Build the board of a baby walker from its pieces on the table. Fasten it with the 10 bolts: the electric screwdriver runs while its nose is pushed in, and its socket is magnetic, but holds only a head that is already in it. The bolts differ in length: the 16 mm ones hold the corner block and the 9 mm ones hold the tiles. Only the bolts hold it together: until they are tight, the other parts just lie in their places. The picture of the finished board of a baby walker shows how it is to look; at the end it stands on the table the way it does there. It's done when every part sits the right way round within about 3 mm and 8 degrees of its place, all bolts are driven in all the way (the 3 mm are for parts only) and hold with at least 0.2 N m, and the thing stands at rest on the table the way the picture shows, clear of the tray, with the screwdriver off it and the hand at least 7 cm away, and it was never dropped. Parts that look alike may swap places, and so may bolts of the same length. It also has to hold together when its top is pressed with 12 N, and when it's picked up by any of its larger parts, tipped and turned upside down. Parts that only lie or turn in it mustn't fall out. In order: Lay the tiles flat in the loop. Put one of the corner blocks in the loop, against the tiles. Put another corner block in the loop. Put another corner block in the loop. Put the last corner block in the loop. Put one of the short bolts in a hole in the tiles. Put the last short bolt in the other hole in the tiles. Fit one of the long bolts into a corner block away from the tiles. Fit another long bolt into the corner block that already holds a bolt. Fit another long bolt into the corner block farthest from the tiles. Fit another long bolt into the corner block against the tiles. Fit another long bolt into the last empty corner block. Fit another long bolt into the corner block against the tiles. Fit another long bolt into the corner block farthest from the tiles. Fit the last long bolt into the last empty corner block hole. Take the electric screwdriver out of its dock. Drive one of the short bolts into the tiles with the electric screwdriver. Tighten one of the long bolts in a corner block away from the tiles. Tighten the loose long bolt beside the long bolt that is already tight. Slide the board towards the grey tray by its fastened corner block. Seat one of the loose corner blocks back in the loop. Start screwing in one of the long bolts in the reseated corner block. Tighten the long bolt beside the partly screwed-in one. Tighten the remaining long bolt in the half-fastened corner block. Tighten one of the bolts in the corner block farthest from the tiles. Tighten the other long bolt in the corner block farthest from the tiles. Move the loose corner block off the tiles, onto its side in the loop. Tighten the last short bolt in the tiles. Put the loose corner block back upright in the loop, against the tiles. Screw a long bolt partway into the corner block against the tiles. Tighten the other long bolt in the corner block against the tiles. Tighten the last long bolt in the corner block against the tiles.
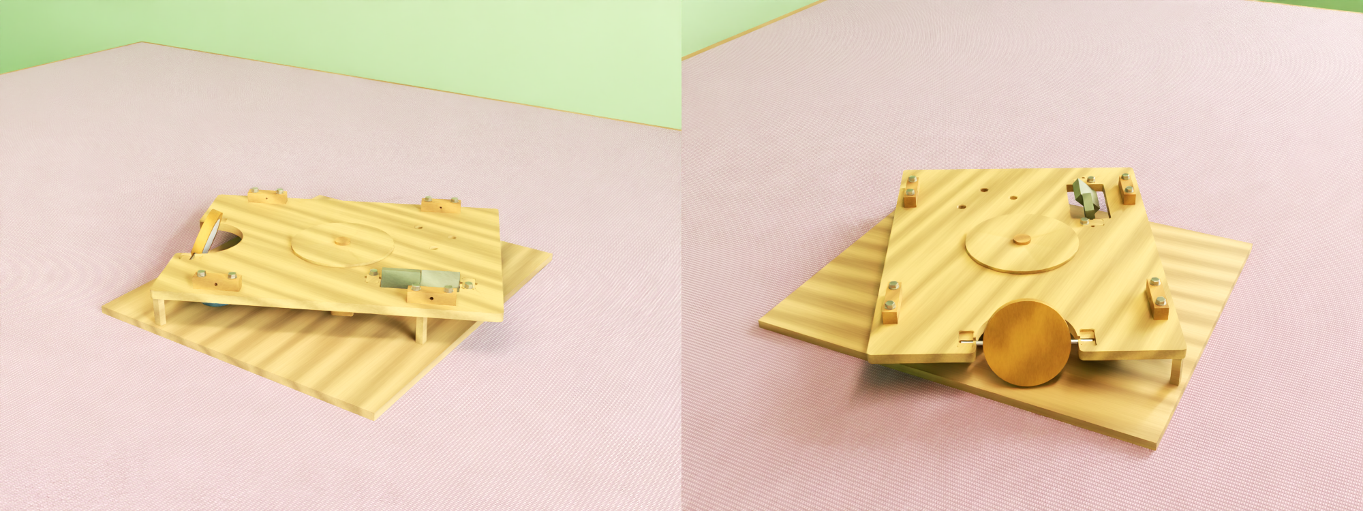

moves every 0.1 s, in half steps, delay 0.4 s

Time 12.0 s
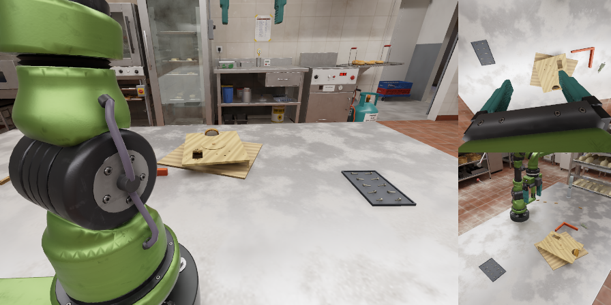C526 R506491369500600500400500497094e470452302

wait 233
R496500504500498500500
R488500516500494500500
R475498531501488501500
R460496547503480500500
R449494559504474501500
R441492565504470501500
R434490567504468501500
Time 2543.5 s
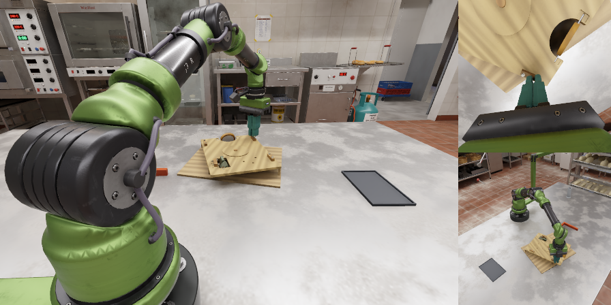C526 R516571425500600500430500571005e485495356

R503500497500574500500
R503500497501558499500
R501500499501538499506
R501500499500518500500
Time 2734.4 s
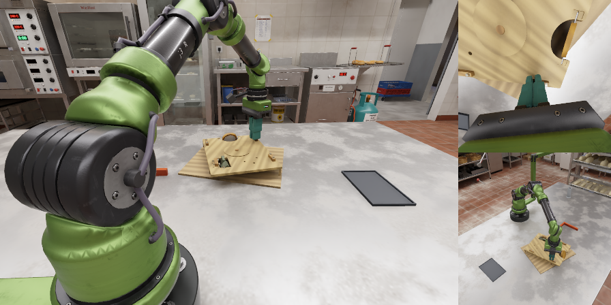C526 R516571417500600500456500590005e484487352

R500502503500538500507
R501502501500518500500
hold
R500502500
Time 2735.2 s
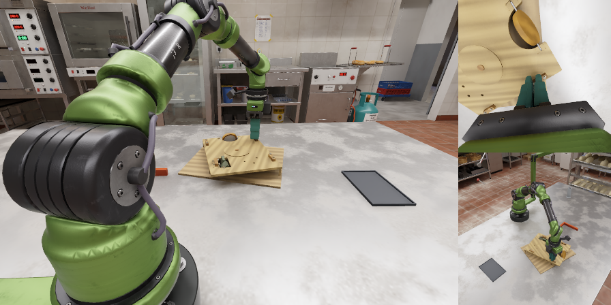C526 R517571418500600500522500598012e480489354

R499498499500460500500
R500498497500438500500
R501498496499426499500
R503498494499422499500
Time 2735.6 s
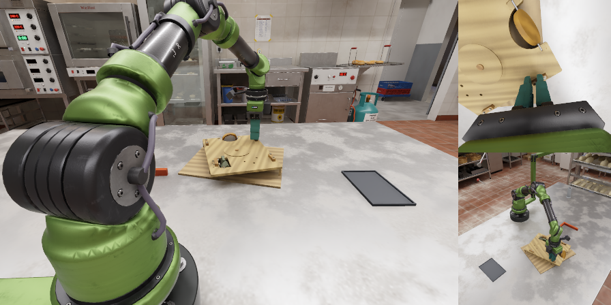C526 R516571419500600501519499598012e480488354

R501500496500420500500
R501500496500420500500
R501500496500420500500
R503500497500420500500
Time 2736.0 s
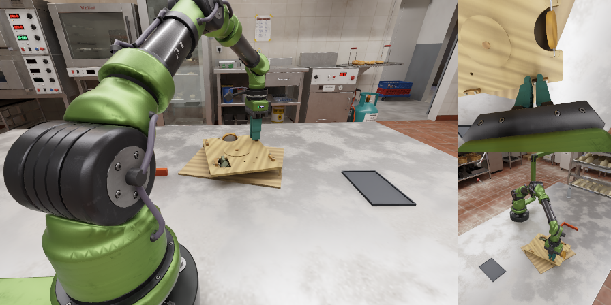C526 R516571418500600500480500598012e482487353

R503500497500420500500
R504500498500420500500
R504500498499420499500
R503500500499420499500
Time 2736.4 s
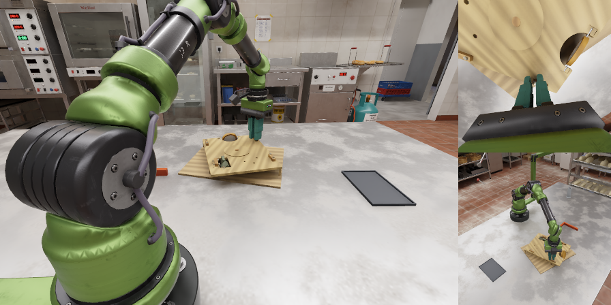C526 R517571417500600500424500565012e485486351

R504500501499420501500
R506502500499420501500
R506502500500420500500
R504500501500420500500
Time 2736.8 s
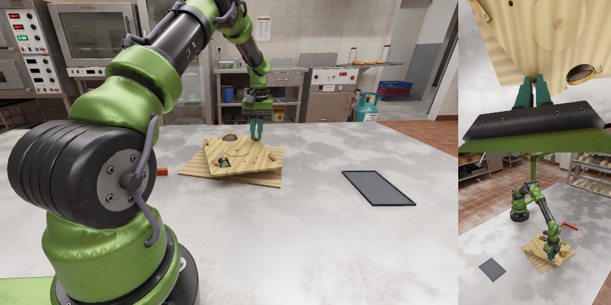C526 R517571417501600500401501511012e488486349

R504498501500420500500
R501498501500420500500
R502500504500420500500
R502500504499420499500
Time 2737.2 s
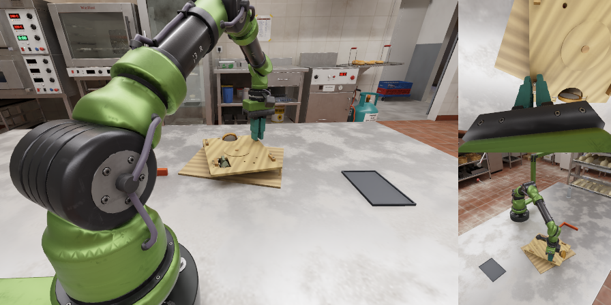C526 R518571417500600500411500454012e492487348

R502500504499420499500
R500500506500420500500
R499500504500420500500
R499500504500420500500
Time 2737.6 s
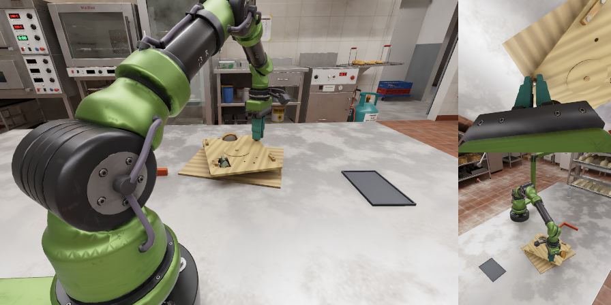C526 R519571417500600500452500412012e495488348

R499500504500426500500
R500500503500442500500
R501500501500462500500
R500500500500482500500
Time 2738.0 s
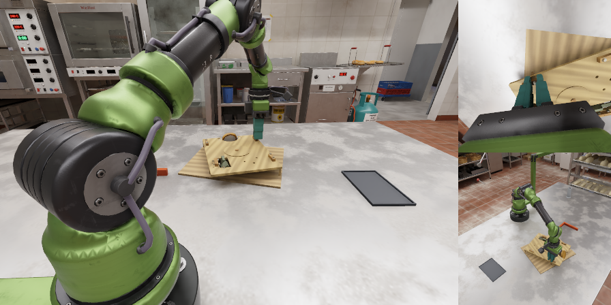C526 R519570418501600500509499400012e497489347

hold
hold
hold
hold
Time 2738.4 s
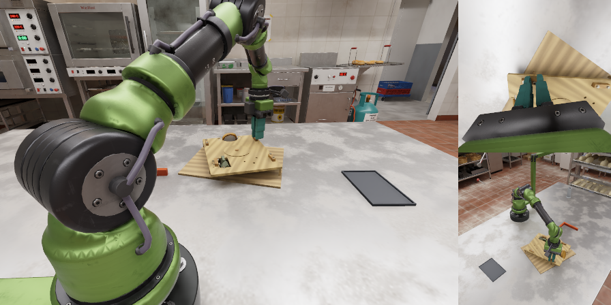C526 R519571419501600500545499411012e498490347

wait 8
R500500500500500500497
hold
R500500500500500500508
hold
R500500500500500500497
R500500500500500500497
hold
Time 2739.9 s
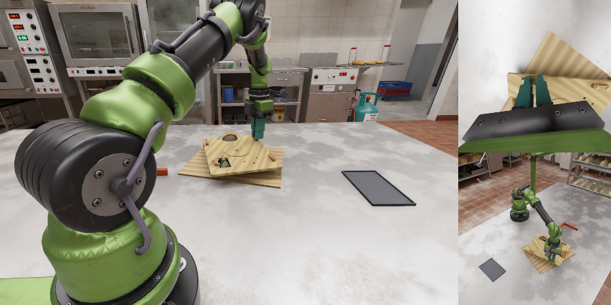C526 R519571419501600500546499411012e498490347

hold
hold
hold
R500500500500508500500
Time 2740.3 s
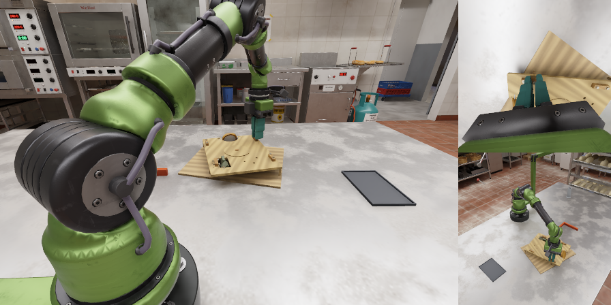C526 R519571419501600500546499411010e498490347

R501500499500524500500e506502497
R501500499500544500500
R503502497500564500500
R501502496500576500500
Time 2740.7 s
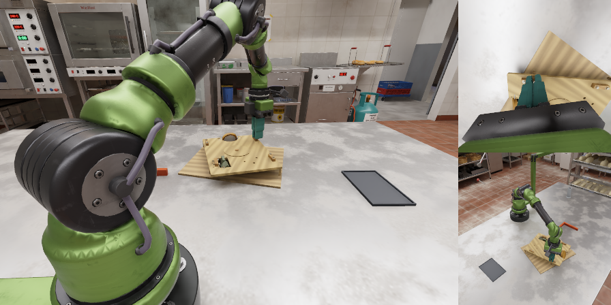C526 R519571419501600500546499411005e498490347

R501502496500580500500
R501502496500580500500
R501500496500580500500
R500500494500580500500
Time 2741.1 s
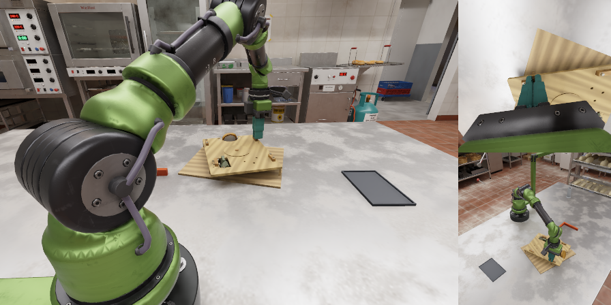C526 R519571418500600500517500401005e499490347

R498500496501580499500
R498500496499580499500
R497500497500580500500
R497500497500580500500
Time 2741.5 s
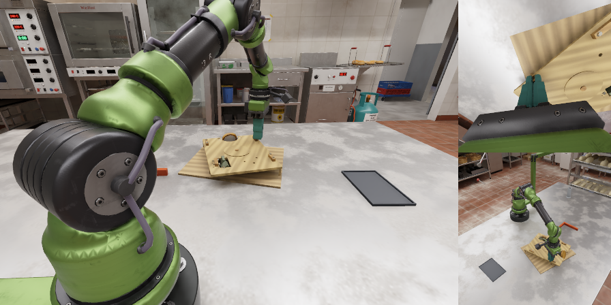C526 R519571418500600500459500409005e496489347

R494500497500580500500
R494500497500580500500
R494500497500580500500
R494500497499580501500
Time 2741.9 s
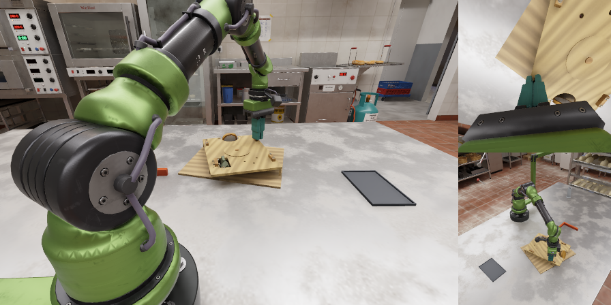C526 R518571417500600500415500447005e493487348

R494500500499580501500
R494500500500580500500
R494500500500580500500
R496500502500580500500
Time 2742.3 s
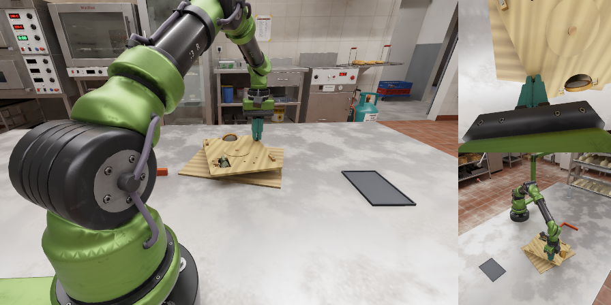C526 R518571417501600501400501496005e490486349

R496500502501580501500
R497500503501580501500
R497500503499580501500
R499500504500580500500
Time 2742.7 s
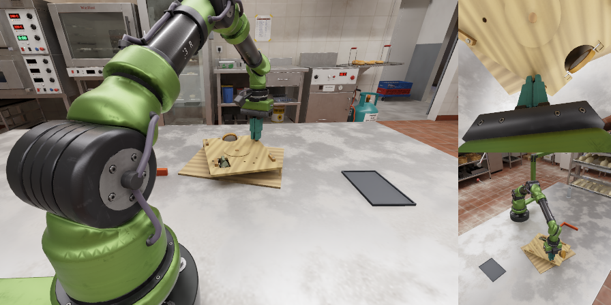C526 R517571417501600500419501558005e486486350

R499500504500580500500
R499500504500570500500
R499498504500554500500
R500498503500536500506
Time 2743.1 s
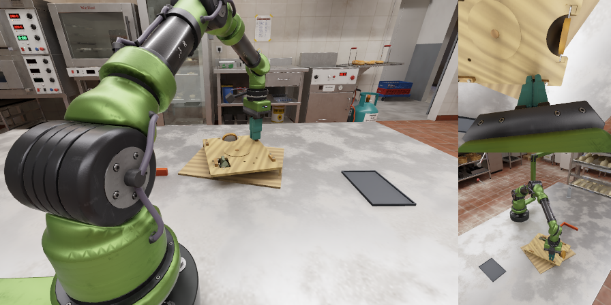C526 R517571417500600500465500594005e483487352

hold
hold
hold
hold
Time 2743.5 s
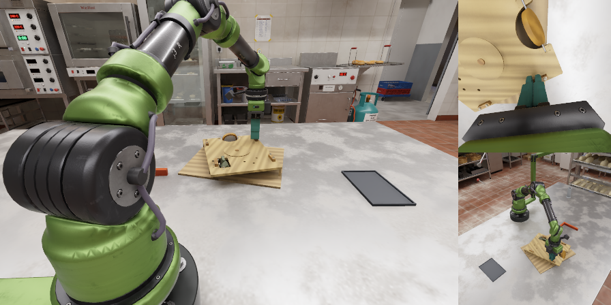C526 R516571418501600500515500599005e480488354

hold
R500500500500492500500
R500502500500476500500
R500502497500454500500
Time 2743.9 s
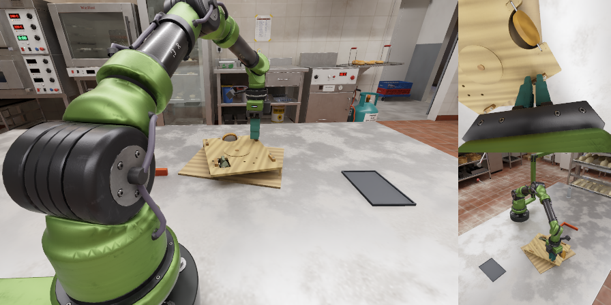C526 R516570418501600500522500598011e480488354

R501502496500436500500
R501500496500424500500
R501500496500420500500
R501500496500420500500
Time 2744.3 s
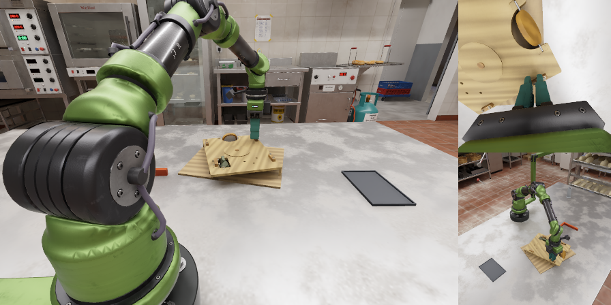C526 R516570418500600500514500599011e480488354

R501500496500420500500
R503500497500420500500
R503500497500420500500
R503500497500420500500
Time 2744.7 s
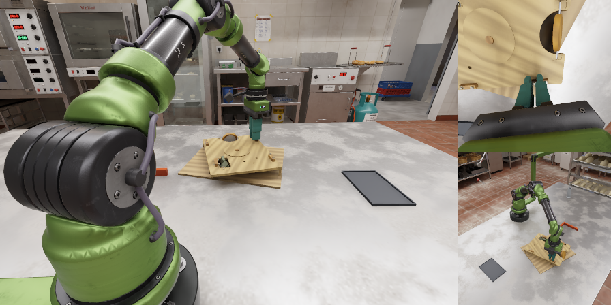C526 R516571418500600500463500593011e483487352

R501500499499420499500
R504500498499420499500
R506500500499420501500
R506500500499422501500
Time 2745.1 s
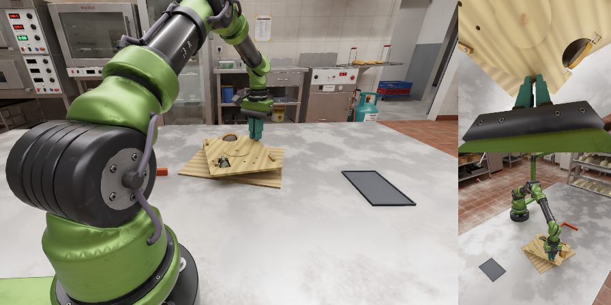C526 R517571417500600500417500556011e486486350

R503500500500422500500
R504500501500420500500
R506498503500420500500
R503498503500420500500
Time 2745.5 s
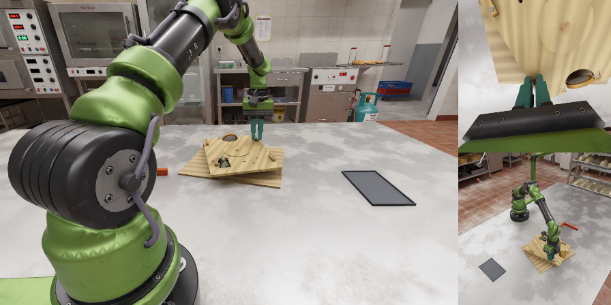C526 R518571416500600500400500501011e490486349

R503500503500420500500
R502500504500420500500
R502500504500420500500
R502500504500420500500
